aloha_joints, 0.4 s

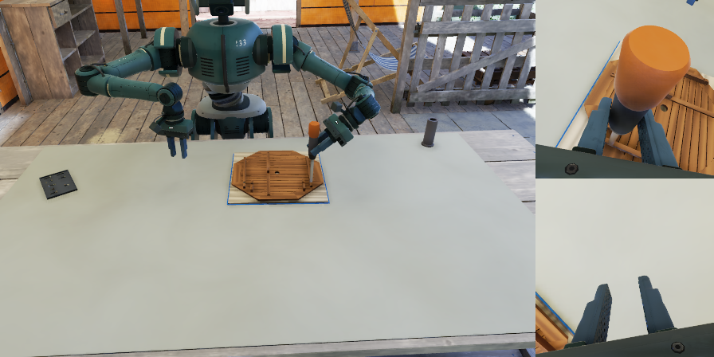R joints 86 45 -90 115 -94 89 -90, 404 -158 106, 0 -1 -100, -34 -94 0, 30. L joints 38 59 -28 88 -66 80 -66, 487 281 153, 14 -79 -59, -99 -17 0, 29. Torso joints 323. Base. Camera 1610 95 793, -83 3 -55, 5 100 -1
[0.671, 1.035, -0.487, 1.536, -1.151, 1.404, -1.158, 0.26, 1.502, 0.777, -1.571, 2.003, -1.635, 1.551, -1.563, 0.27, 0.323, 0.000, 0.000, 0.000]

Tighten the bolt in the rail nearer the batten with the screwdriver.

[0.742, 1.020, -0.490, 1.541, -1.135, 1.461, -1.113, 0.00, 1.502, 0.778, -1.571, 2.002, -1.635, 1.551, -1.564, 0.27, 0.323, 0.000, 0.000, 0.000]
